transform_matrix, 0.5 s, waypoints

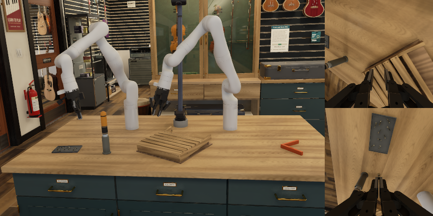R 436 -532 200, 2 21 -98, -96 -27 -8, 2. L 320 -110 185, 12 -30 -95, -41 85 -32, 25. Camera 2002 176 633, -96 -14 -24, -14 99 -4
right matrix: 0.282 -0.959 0.024 0.436 -0.940 -0.271 0.206 -0.532 -0.191 -0.081 -0.978 0.200; gripper: 0.002
left matrix: -0.905 -0.407 0.119 0.320 -0.424 0.855 -0.299 -0.110 0.020 -0.321 -0.947 0.185; gripper: 0.025

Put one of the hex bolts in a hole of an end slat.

right matrix: 0.616 -0.788 0.009 0.435 -0.777 -0.605 0.174 -0.495 -0.132 -0.114 -0.985 0.265; gripper: 0.000
left matrix: -0.996 -0.043 0.078 0.324 -0.069 0.925 -0.373 -0.131 -0.056 -0.377 -0.925 0.179; gripper: 0.014
